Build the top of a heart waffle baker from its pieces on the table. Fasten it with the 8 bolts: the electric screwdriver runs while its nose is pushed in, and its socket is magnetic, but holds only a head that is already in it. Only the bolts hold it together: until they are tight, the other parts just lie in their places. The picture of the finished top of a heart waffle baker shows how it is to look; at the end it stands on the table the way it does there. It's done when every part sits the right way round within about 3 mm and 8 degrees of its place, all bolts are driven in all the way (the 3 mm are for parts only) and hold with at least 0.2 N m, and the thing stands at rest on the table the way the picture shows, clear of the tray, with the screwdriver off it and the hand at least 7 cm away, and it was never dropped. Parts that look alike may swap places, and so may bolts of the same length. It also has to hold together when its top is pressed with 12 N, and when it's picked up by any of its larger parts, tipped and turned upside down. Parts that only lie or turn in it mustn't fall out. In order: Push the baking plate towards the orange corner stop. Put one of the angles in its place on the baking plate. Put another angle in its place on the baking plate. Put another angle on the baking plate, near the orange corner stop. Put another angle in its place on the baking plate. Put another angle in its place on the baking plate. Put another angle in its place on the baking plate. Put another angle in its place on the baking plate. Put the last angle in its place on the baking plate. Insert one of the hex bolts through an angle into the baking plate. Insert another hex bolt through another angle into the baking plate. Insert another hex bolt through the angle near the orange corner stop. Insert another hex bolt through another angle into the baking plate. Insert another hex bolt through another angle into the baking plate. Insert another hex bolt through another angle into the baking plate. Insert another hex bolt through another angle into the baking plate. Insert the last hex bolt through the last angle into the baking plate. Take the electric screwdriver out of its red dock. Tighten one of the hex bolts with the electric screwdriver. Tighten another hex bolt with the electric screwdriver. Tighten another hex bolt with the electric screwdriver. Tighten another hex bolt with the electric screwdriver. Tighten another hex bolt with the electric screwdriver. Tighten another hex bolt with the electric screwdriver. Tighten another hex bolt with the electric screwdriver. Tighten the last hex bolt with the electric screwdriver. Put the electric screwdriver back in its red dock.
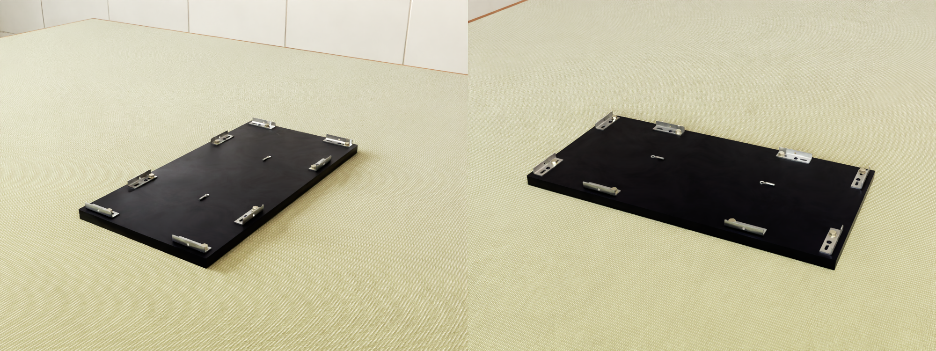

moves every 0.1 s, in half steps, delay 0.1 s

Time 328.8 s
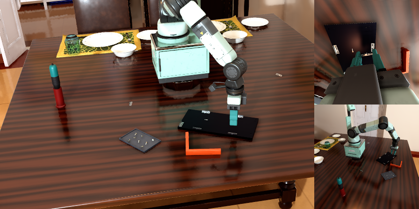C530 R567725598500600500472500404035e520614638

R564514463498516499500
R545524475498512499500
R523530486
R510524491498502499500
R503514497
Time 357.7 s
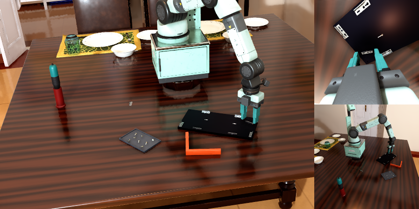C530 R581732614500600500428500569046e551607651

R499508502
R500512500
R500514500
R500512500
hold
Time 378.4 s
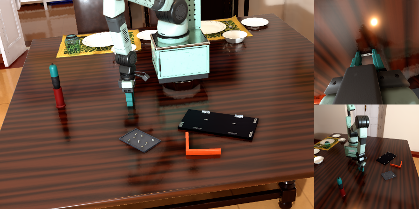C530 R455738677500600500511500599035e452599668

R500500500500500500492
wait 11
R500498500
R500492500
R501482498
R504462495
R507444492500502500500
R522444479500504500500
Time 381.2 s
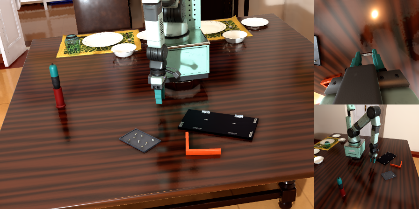C530 R495724651500600500528500596035e497584655

R603502468500510500500
R591510477500510500500
R572518486501508498500
R551526491
R530530495498502499500
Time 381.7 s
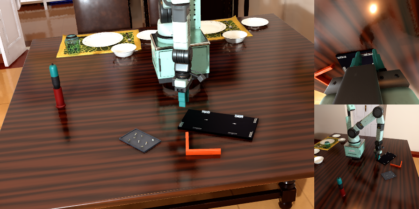C530 R518727645500600500537500593035e517588652

R512524496
R503514499
R498506499
hold
hold
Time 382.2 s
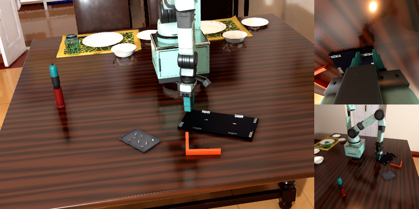C530 R521732644500600499537500593035e518592649

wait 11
R502502501
R504504501499500502500
R502510501497500501500
R500514500
R500514500
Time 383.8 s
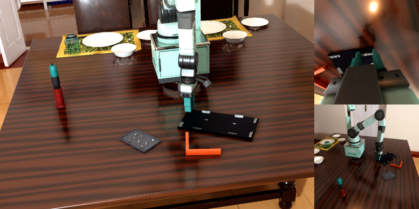C530 R521733645500600499537502593035e518593648

R498514499
R498510499
R500506500
R500502500
hold
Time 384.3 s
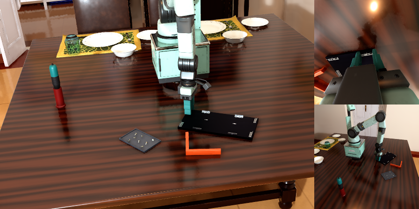C530 R521736645500600498537502593035e517596646

R500502500
hold
hold
hold
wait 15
R500502500500500500515
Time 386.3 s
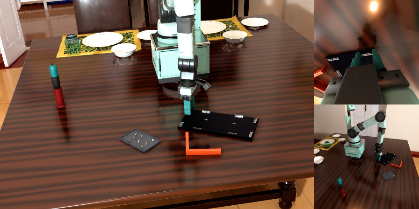C530 R521736645500600499537501593035e517596646

R500502500500500500509
hold
hold
hold
hold
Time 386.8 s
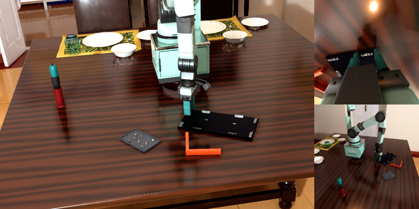C530 R521736645500600499537501593045e517596646

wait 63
R498498499
R499490497
R498476495500496500468
R494458489500490500500
R481452477500478500500
R464466460500460500500
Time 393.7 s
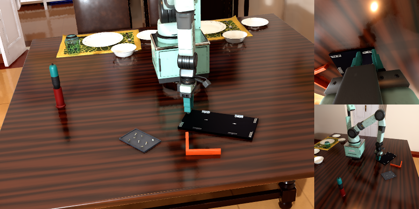C530 R520729643500600498532502595018e517588651

R452482442502444501500
R442492429502432501500
R436498423500422500500e438514488
R430500418500418500500
R430502416500420500500
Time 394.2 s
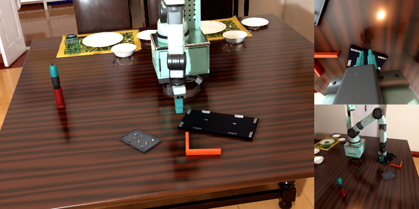C530 R505726625500600499474501596013e505590650

R430502411500418500500
R432502412500418500500
R432502412499418502500
R438508419499426502500e428552490
R447520429500436500500
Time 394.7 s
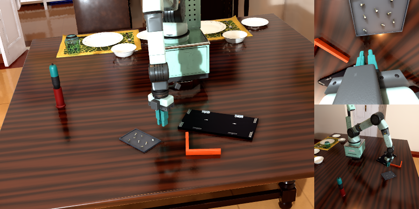C530 R487726602500600500415500552013e485601647

R459530447500450500500
R474534468500468500500
R485530483498484499500
R491520494497494501500
R499510497
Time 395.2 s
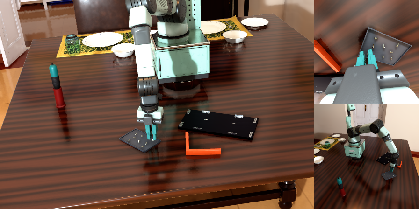C530 R479734592501600500402501522013e477612644

R502504501500500500500
R500500500
hold
hold
hold
hold
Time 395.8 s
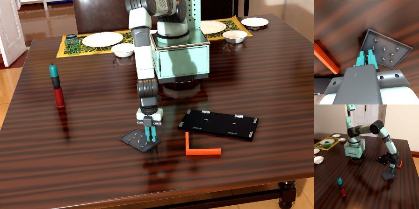C530 R479734592500600500402500522013e477613644

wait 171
R500500500497498501500
R502500501495496502500
R502500501486490503500
R503500503474482505500
R503500503466474504500
R504500501462472502500
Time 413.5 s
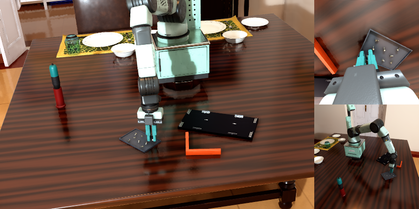C530 R479734592498599486401500512013e480607645

R504502501469476502500
R504502501478484500500
R500506500487492499500
R497510501
R500508500
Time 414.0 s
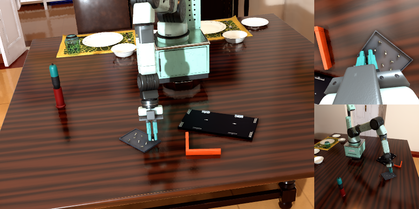C530 R480735593501594465400500496013e482606645

R498506499500500500488
hold
hold
hold
hold
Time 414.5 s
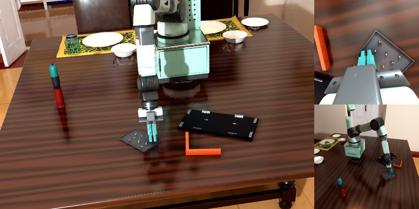C530 R480736593502594465400500496006e482606645

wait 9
R500500500
R504492501500504500500
R509480506500508500500
R522466515502522501500
R538458528502538501500
R559470541500560500500
R572486551500574500500
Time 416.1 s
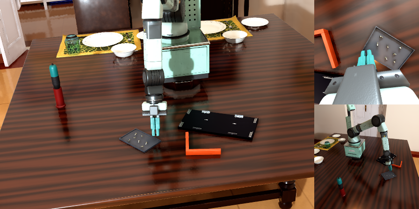C530 R486729597494594466402500518006e502597645

R582496559499586502500
R587500563501592503500
R587504563502594501500
R584508560500590500500
R578514553500582500500
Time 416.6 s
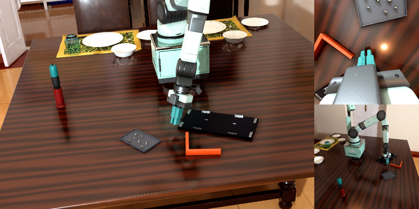C530 R507729613472594481445500583006e548600653

R563518543500566500500
R544522531500548500500
R525522519502528501500
R510516506502512501500
R504510501500504500518
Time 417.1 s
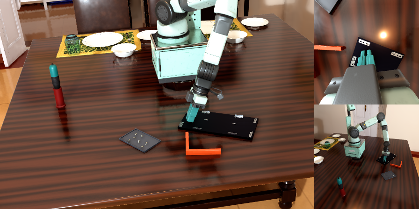C530 R520734622466594496488500599006e564609659

hold
hold
hold
hold
hold
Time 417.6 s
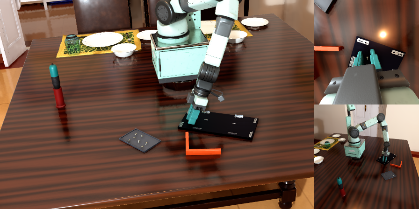C530 R520734622466594496489500599024e564609659

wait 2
R500500500501500498500
R502498501502500490500
R502496501501500481500
R504494501505500467500
R508494501506500453500
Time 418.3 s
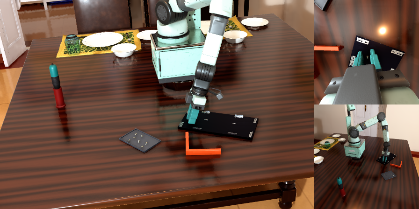C530 R520734622479598498489500599024e550602653

R509492499505500444500e305456454
R506492500507500440500e306478467
R506492500508500437500
R507490499507500434500e312524489
R507490499506500431500
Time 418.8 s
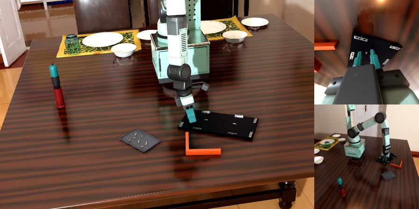C530 R522732622531595504488499599024e501599645

R505492498506500431500
R503492499506500431500
R504492500508500432500
R504494500508500432500
R504496501507500436500
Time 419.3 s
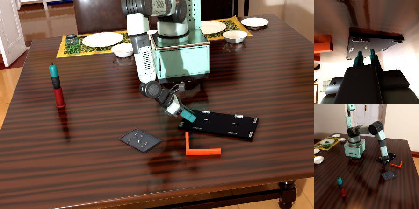C530 R524730621580559510488500599024e469619645

R499498502505500444500
R500502500506500457500
R500506500504500474500
R502506501501500487500
R500506500
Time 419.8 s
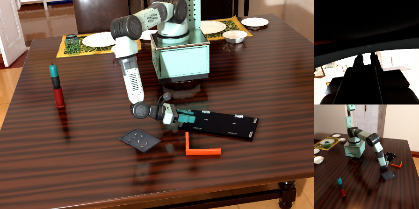C530 R524730622595530512488500599024e460638647

R500508500
R500508500
R500506500
R499506502
R501506503
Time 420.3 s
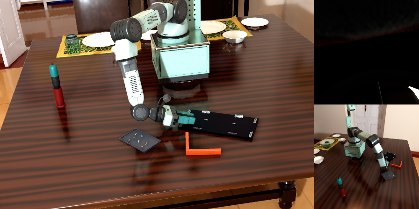C530 R523732622595530511488500599024e460639647

R500506500
hold
R500502500
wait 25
R500500500500500500476
hold
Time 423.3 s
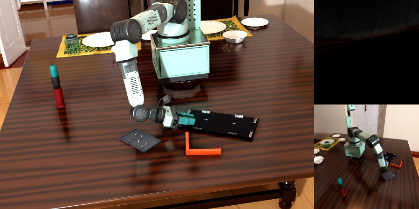C530 R524733622595530511488500599024e460640647

hold
hold
hold
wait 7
R500496500
R499488502
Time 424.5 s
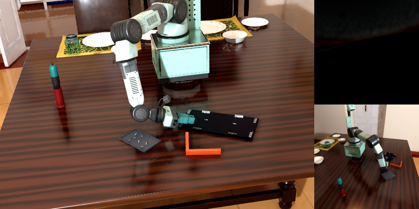C530 R524732622595530511488500599006e460640647

R499476502500500506500
R502466501499502519500
R498468499498508538500
R489484500496516559500
R475494498499530577500
